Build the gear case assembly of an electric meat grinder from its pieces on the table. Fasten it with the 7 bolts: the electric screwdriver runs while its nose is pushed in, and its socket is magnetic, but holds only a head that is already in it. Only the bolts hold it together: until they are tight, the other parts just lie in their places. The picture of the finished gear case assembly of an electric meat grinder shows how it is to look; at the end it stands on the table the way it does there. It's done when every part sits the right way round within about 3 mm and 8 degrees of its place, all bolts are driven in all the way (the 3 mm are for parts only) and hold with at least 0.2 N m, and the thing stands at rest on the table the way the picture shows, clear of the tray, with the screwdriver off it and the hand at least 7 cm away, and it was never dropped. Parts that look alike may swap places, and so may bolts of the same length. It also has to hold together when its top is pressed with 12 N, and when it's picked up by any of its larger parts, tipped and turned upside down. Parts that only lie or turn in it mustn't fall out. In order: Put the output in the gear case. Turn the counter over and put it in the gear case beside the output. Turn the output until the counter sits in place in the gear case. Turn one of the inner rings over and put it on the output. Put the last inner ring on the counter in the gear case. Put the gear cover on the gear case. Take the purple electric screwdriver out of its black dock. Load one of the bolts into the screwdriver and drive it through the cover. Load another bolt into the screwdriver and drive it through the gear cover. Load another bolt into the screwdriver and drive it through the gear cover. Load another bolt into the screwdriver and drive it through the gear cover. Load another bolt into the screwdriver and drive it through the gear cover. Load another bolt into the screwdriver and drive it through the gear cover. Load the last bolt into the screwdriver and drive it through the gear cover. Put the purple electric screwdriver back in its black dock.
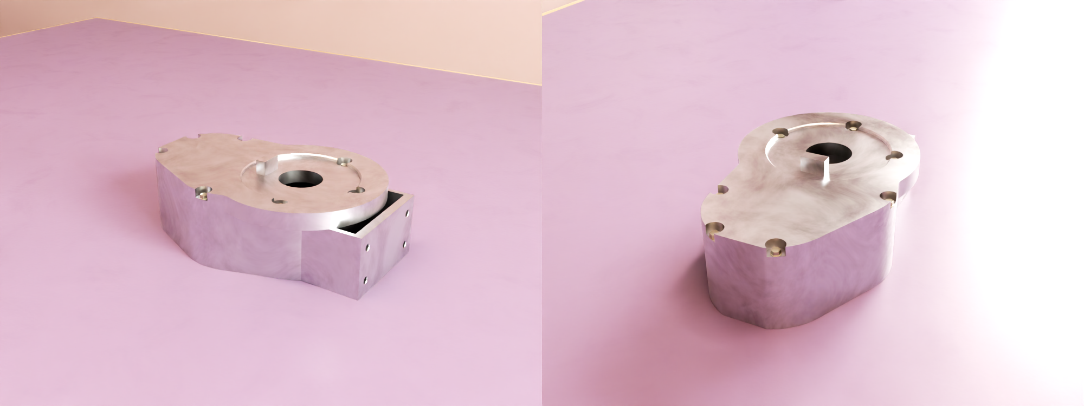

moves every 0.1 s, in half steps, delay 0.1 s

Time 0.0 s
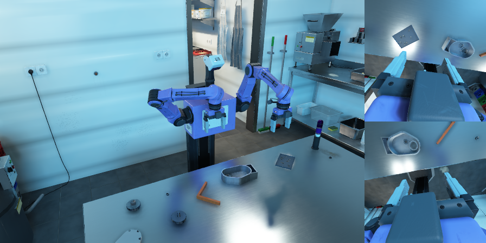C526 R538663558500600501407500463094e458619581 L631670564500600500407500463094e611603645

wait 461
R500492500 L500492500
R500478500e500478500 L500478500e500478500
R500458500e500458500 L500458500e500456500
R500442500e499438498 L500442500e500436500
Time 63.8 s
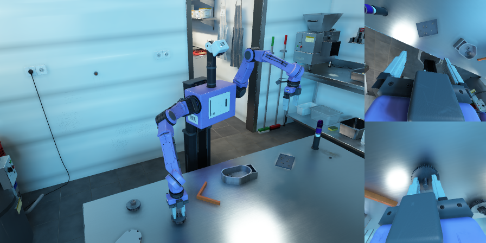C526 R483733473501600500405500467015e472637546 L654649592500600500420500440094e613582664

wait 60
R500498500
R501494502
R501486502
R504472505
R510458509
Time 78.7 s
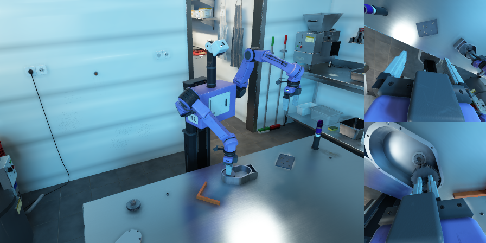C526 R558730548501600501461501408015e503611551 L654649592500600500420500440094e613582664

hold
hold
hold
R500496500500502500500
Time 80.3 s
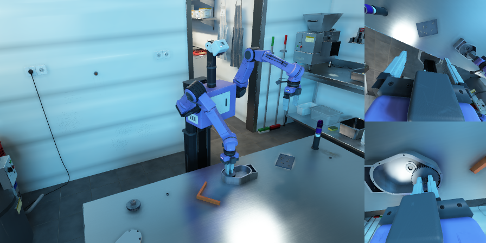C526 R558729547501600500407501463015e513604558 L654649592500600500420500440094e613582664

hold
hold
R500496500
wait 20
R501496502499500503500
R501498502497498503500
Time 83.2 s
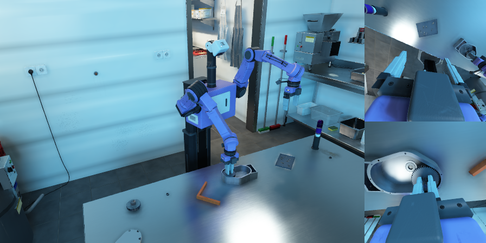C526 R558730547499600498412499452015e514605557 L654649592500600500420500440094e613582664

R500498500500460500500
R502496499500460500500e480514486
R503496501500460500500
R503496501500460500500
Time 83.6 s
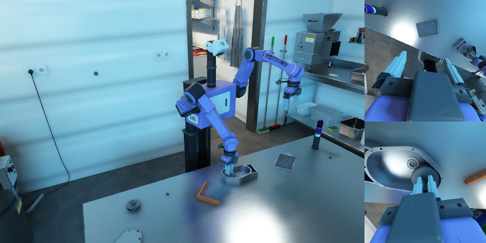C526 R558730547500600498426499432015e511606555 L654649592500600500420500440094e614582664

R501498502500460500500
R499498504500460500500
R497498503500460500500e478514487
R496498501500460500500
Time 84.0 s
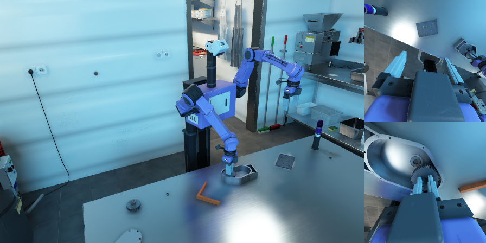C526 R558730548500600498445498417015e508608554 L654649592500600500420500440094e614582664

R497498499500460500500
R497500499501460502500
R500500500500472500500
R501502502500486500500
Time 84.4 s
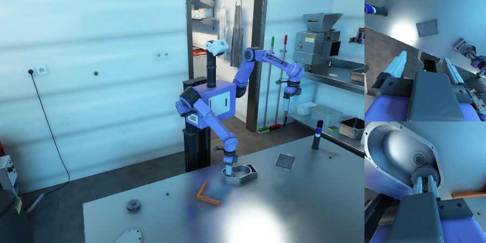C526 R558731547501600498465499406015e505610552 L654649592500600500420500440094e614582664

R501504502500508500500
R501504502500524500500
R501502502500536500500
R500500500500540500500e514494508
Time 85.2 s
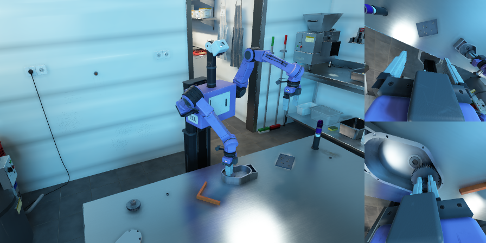C526 R558732547500600499436499424015e510609554 L654649592500600500420500440094e613582664

R502496499500540500500
R502496499500540500500e516492509
R501496502498540501500
R501496502498540501500
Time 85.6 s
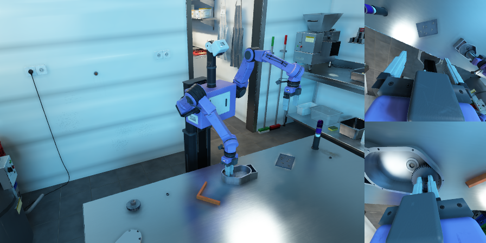C526 R558732547499600499419499441015e513607555 L654649592500600500420500440094e613582664

R501498502500540500500
R500500500500540500500e512496509
R500500500500528500500
R500500500
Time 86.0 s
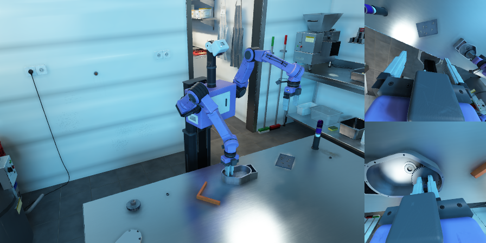C526 R558733547499600499408498461015e516606557 L654649592500600500420500440094e613582664

hold
R500498500499502498500
hold
hold
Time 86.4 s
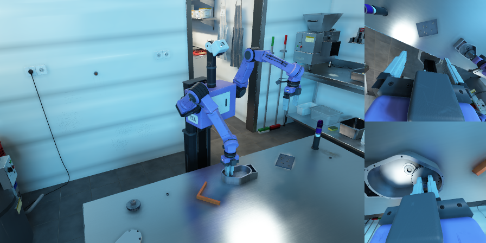C526 R558733547499600499407499463015e516606557 L654649592500600500420500440094e613582664

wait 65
R500496500500498500500
R501498502500496500514
R501498502500498500511
hold
hold
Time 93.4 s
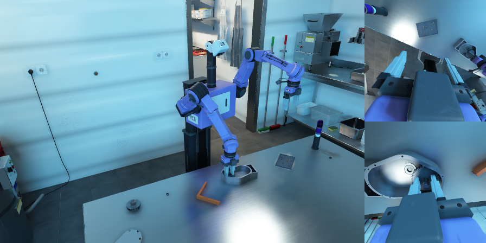C526 R558733547499600499408499462026e516606557 L654649592500600500420500440094e613582664

L500500500500500500460
R500496500 L495508498496500506460
R498488501500502500500 L488518496491500512460
R498472501 L473538491482500526468
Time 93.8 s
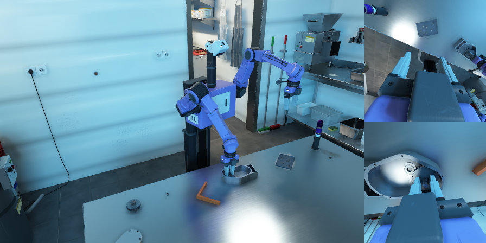C526 R558732547499600499407499462026e516606557 L653650591498600498420497440049e615582665

R497456499500500500520 L461558487471500538500
R488448496 L446576481459500551500
R473448491 L439588478452500560500
R446462481501502502500e429480504 L435594475447500566500
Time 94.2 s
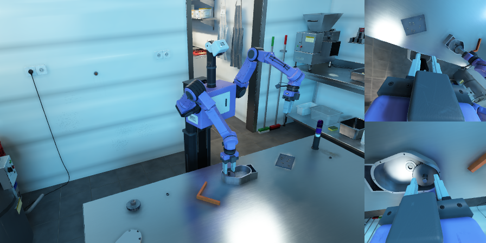C526 R557725547500600499407499462046e509601560 L646660589475595481424469443026e626584672

R423480470501504502500 L435594473446500569500
R403494461 L435592473447500570500
R392502456500506500500 L435590475447500570500
R386504456500506500500e406504505 L437588478447498570500
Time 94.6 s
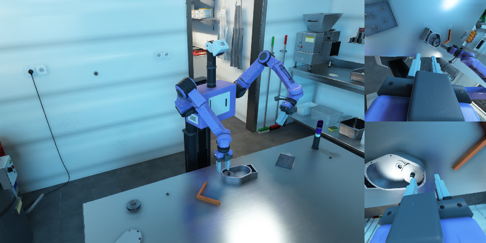C526 R544721542499600499407499464046e495599560 L635676584441568457445427460026e651601679

R384504457500506500500 L441586483447498570500
R384506457501506502500 L448580487451498565500
R382506456501506502500e413514517 L457572488455496559500
R381506454501508502500 L469558490463496545500
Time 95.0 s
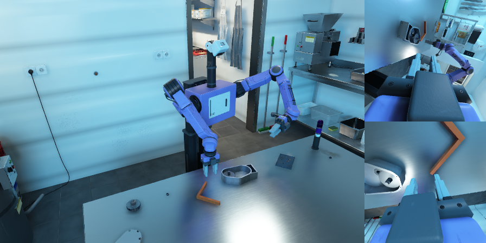C526 R524722534500600499405500467046e478601562 L625691581422525443480403485026e666631680

R380504457e435506526 L478542493472496534500
R379502459501506502500e463494526 L489524498484498521500
R381500458501506502500e485486523
R382500458499508503500e494486517 L498504501
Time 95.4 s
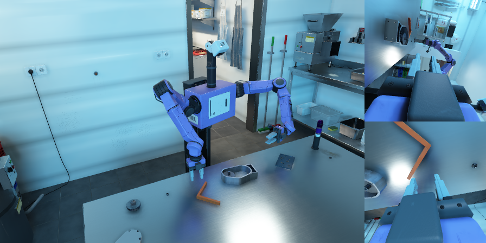C526 R504723527500600500404500471046e469601566 L621697580420501440499400499026e668643677

R384500455498508501500e495490510
R382500456498506501500e496498506
R381502454500506500500e495504498
R381502454501506502500e493512492
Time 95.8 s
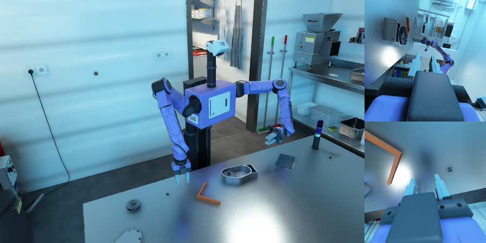C526 R484723520501600499403500475046e467601568 L621698580420500440500400499026e668643677

R381504454501506502500e493516488
R382504458499506503500e494522483
R381506460498506501500e493524481
R381504460500506500500e494530477 L500500500
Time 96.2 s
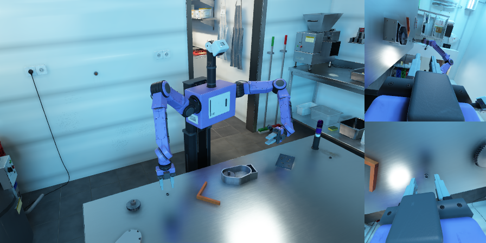C526 R463724512500600500402500478046e466604565 L621698580420501440500400499026e668643677

R383502460500506500500e494536472
R386502456500506500500e495542470
R390502455498506501500
R392502456498506501500
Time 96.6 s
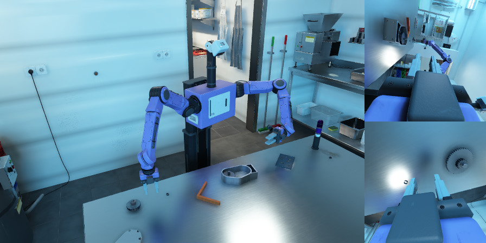C526 R443724505501600500402501482046e464611561 L621698580420501440500400499026e668643677

R399500462498506501500
R417500471
R442502481501504502500
R468502488
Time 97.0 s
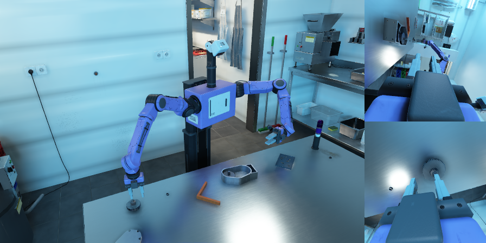C526 R427724499501600499401501485046e458621559 L621698580420501440500400499026e668643677

R485500495
hold
hold
hold
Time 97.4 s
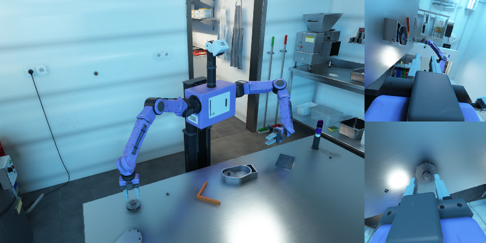C526 R424725498500600500401500486046e457622559 L621698580420501440500400499026e668643677

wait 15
R499504503
R498512505
R496524508
R496536506
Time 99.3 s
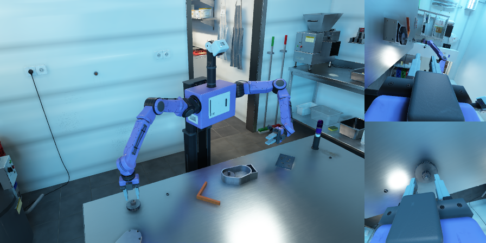C526 R424726498500600500401500486046e457623559 L621698580420501440500400499026e668643677

R497542503
R499540503
R501532502
R500520500
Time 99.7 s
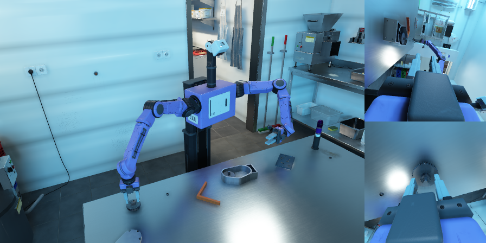C526 R423732499500600500401500486046e455627558 L621698580420501440500400499026e668643677

R500510500
R500504500
R500502500
hold
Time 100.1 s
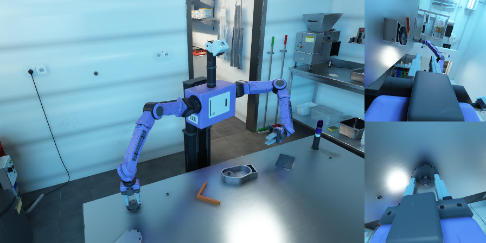C526 R423735499500600500401500486046e455628558 L621698580420501440500400499026e668643677

hold
R500500500500500500460
R500500500500500500460
R500500500500500500490
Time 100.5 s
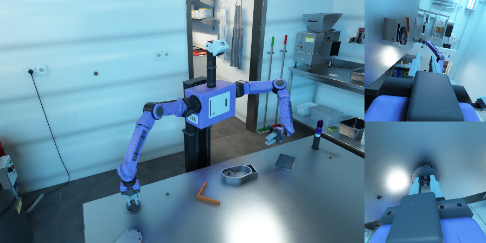C526 R423735499500600500401500486026e455628558 L621698580420501440500400499026e668643677

R500500500498500501490
R500500500498500501490
hold
hold
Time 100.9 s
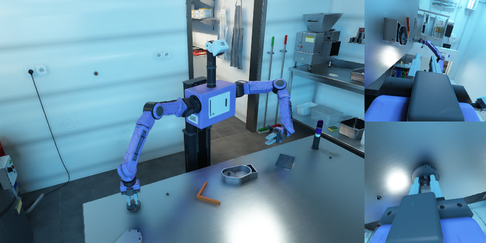C526 R423735499500600499401500486026e455628558 L621698580420501440500400499026e668643677

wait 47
R500496500
R500492500
R500482500
R498472501500500500500
R500464500
R501460502
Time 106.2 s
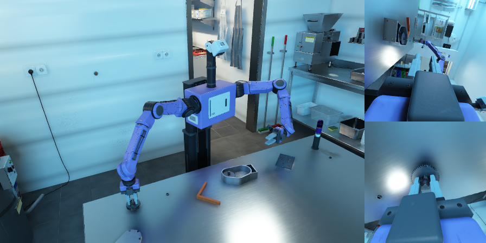C526 R423732499500600499401500486026e456626558 L621698580420501440500400499026e668643677

R501466502
R502474499
R500484500
hold
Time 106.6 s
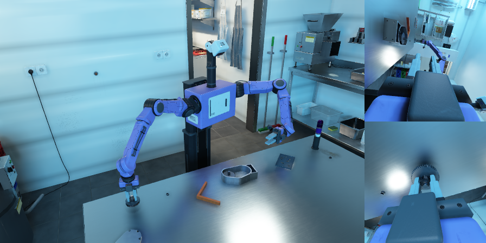C526 R423728499500600499401500486026e457623559 L621698580420501440500400499026e668643677

hold
hold
hold
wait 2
Re522500485
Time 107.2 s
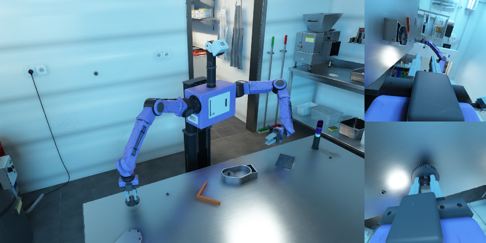C526 R423727499500600499401500486026e457623559 L621698580420501440500400499026e668643677

R501496502e545500471
Re560502461
Re563508458
Re564514460
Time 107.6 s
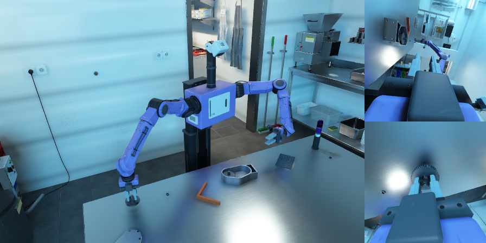C526 R423727499500600499401500486026e464623554 L621698580420501440500400499026e668644677

Re570522458
Re575532456
Re567536463
Re562542467
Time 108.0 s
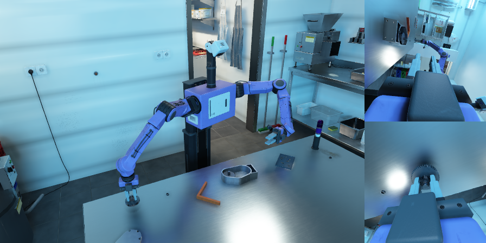C526 R423727499500600499401500485026e476628547 L621698580420501440500400499026e668644677

Re559550470
Re556556473 Le499496496
Re551562477
Re547568483
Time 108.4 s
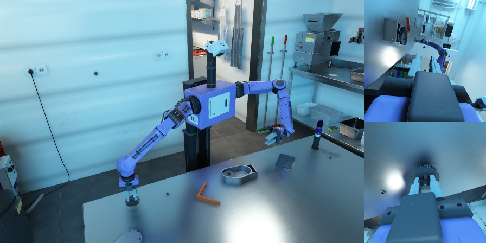C526 R423727499500600499401500485026e486637542 L621698580420501440500400499026e668643677

Re542572487 Le500500500
Re537576491
Re530576495 Le501494497
Re523578500
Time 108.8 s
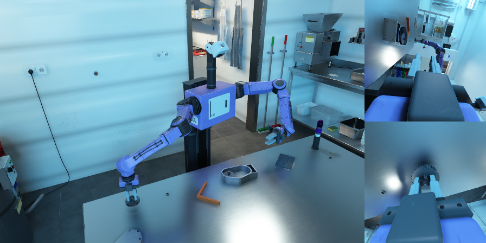C526 R423727499500600499401500485026e493650540 L621698580420501440500400499026e668644677

L501498502498500501500
hold
hold
hold
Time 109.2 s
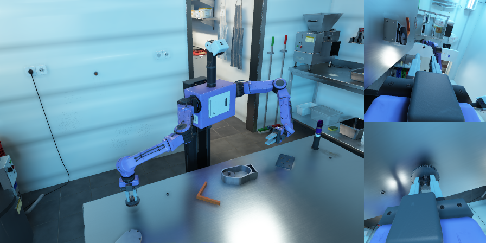C526 R423728499500600499401500485026e494656541 L621698580420500440500400500026e668643676

hold
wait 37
Re497490499
Re490464497 Le499504504
Re482440498
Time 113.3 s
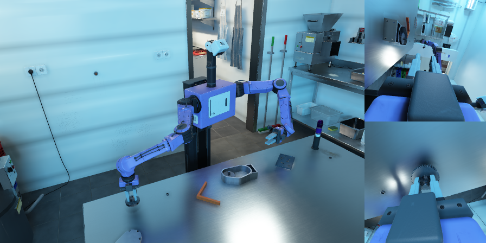C526 R423728499500600499401500485026e494654541 L621698580420500440500400500026e668643676

Re475428501 Le499504504
Re468424505
Re463428509
Re458428513
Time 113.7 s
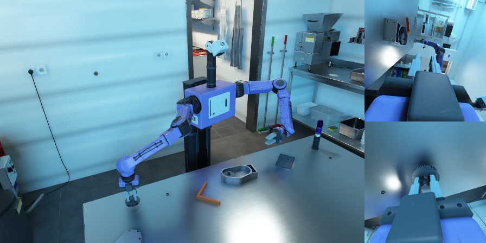C526 R423728499500600499401500485026e489642541 L621698580420500440500400500026e668643677

Re453432517
Re448440521
Re445446524
Re442452528
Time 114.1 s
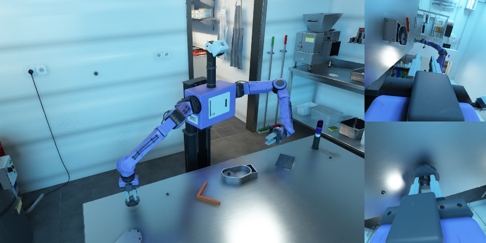C526 R423727499500600499401500486026e481631545 L621698580420500440500400500026e668643676

Re441458530
Re437464531
R503494501e441470532
R513492502
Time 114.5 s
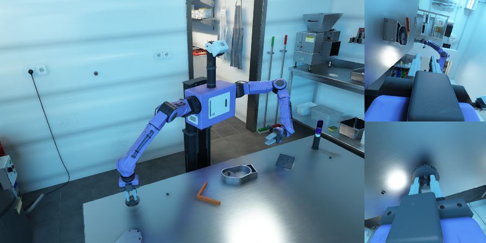C526 R423727499500600499401500486026e471625550 L621698580420500440500400500026e668643676

R527488505
R553480511
R578470516
R599462521
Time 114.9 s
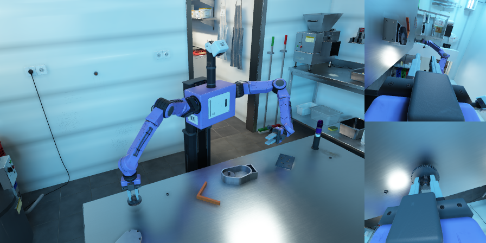C526 R428726499500600499401500486026e473619552 L621698580420500440500400500026e668643676

R613458523
R620464525
R624474525
R623482523
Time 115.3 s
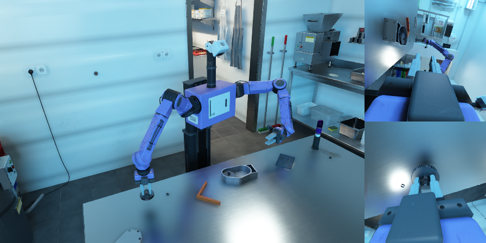C526 R447720503500600499401499486026e486607555 L621698580420500440500400500026e668643676

R623488521
R620490520
R623494521
R623494523
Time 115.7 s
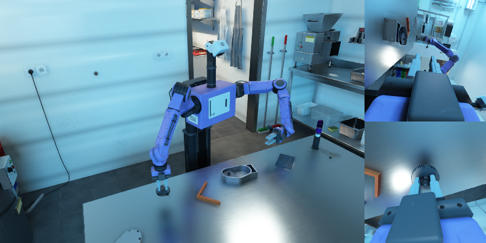C526 R468718506500600499401499486026e498602558 L621698580420500440500400500026e668643676

R626494524
R625494527
R625494527
R622496526e573492526
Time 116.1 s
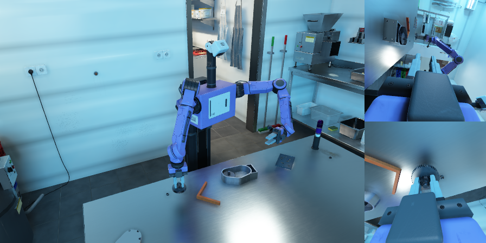C526 R490718510500600499401500486026e511599562 L621698580420500440500400500026e668643676

R621496522
R620498520
R621498522
R614498522
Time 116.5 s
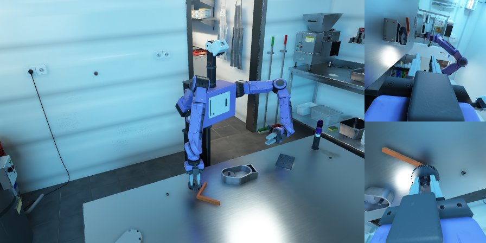C526 R511718514500600499401500486026e523598567 L621698580420500440500400500026e668643676

R604498522
R580498515
R555498512
R530498506
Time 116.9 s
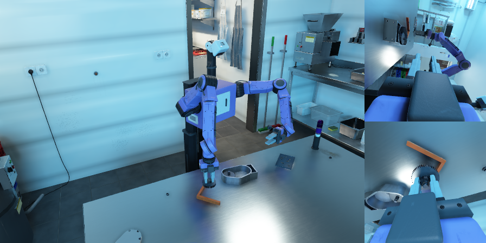C526 R528719517500600499401500486026e531599572 L621698580420500440500400500026e668643676

hold
hold
hold
hold
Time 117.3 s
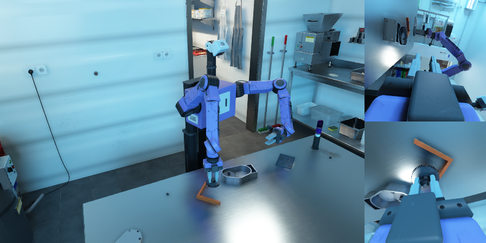C526 R530719517500600499401500486026e532599572 L621698580420500440500400500026e668643676

hold
B500500497
R490496502500502500500 L494498494500502500500 B500500486
R469496503500506500500e490498497 L481498482500506500500 B500500470
R442496504499510498500 L465498468500510500500 B500500455
R424498507499514498500 L451500460499514498500 B500500443
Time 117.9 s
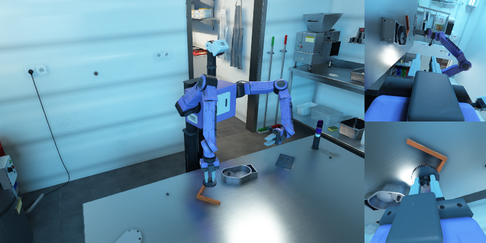C526 R519718519500600499400500494026e523599572 L615698574416500446500400500026e668643662

R422498514500514500500 L448500463499514498500 B500500435
R434496518500514500500 L454498472500512500500 B500500431
R456496518 L467500484500508500500 B500500431
L485498493 B500500436
